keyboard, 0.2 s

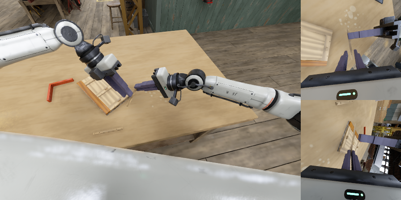R -59 400 335, -83 49 28, -46 -87 15, 5. L -103 376 280, 46 88 -15, 83 -48 -27, 26. Base. Camera 515, 0 84 55, 100 0 0

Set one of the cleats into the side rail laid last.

R> x5 L> d4 f7 s3
